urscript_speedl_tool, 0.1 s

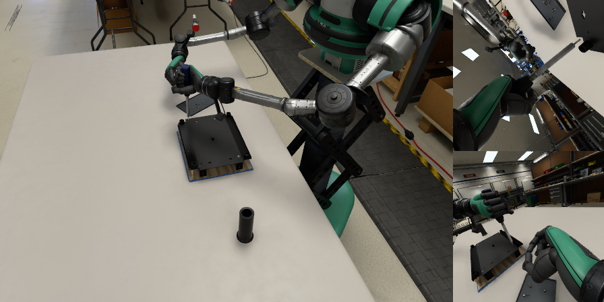R -156 701 1117, 49 54 -68, -70 -21 -68, 0, tips 18 40 105, 19 54 106, 6 43 69, -10 40 62, -21 39 56. L -192 602 963, -100 7 -4, 3 -13 -99, 0, tips 35 -64 103, 20 -38 67, 5 -37 67, -9 -33 63, -22 -31 60. Base. Camera 819, 0 68 73, 100 -1 0

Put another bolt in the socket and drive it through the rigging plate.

speedl(in_tool([-0.070, -0.046, 0.046, 0.47, -0.81, -0.26]), a=5) # right
rq_move(255) # right
set_thumb([0.000, 0.000, 0.000]) # right
set_index([0.000, 0.000, 0.000]) # right
set_middle([0.000, 0.000, 0.000]) # right
set_ring([0.000, 0.000, 0.000]) # right
set_little([0.000, 0.000, 0.000]) # right
speedl(in_tool([0.006, -0.004, -0.006, -0.07, 0.05, 0.03]), a=5) # left
rq_move(255) # left
set_thumb([0.000, 0.000, 0.000]) # left
set_index([0.000, 0.000, 0.000]) # left
set_middle([0.000, 0.000, 0.000]) # left
set_ring([0.000, 0.000, 0.000]) # left
set_little([0.000, 0.000, 0.000]) # left
set_base([0.000, 0.000, 0.00])
